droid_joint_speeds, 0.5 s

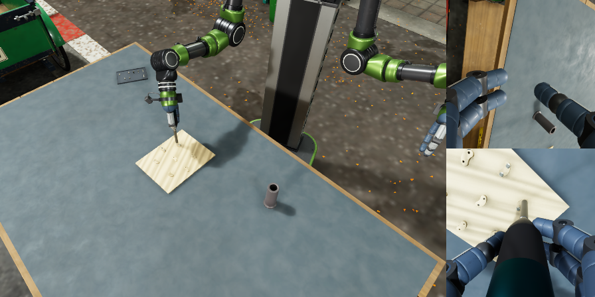R joints 14 5 99 30 -74 136, 547 -276 135, 3 5 -100, -87 -49 -5, 19, tips 0 -19 144, 12 19 146, -12 16 146. L joints 68 1 112 70 -86 114, 400 542 257, 54 -8 -84, 82 -15 55, 26, tips 0 22 146, 12 -21 147, -12 -21 147. Torso joints 699. Base. Camera 1194 251 992, -56 -28 -78, -44 90 0

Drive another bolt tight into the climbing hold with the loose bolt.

[0.01, 0.00, 0.00, 0.00, 0.00, -0.01, 0.97, 0.000, 0.000, 0.000, 0.000, 0.000, 0.000, 0.000, 0.000, 0.000, 0.00, 0.00, 0.00, 0.00, 0.00, 0.00, 0.79, 0.000, 0.000, 0.000, 0.000, 0.000, 0.000, 0.000, 0.000, 0.000, 0.000, 0.000, 0.000, 0.000]
